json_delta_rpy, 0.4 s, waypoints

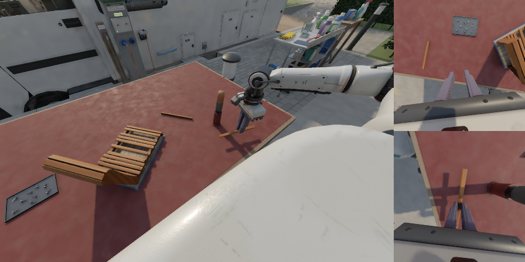R 354 -452 58, 0 0 -100, 96 -28 0, 12. L 380 373 258, 0 0 -100, 34 -94 0, 32. Base. Head -35 50. Camera 133 -44 537, 53 -37 -77, -57 -82 0

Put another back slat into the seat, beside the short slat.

{"right": {"position": {"x": 10.4, "y": 62.0, "z": 50.1}, "rotation": {"roll": -0.2, "pitch": 0.5, "yaw": -5.2}, "grip": 0.07}, "left": {"position": {"x": 0.0, "y": 0.1, "z": -0.1}}}
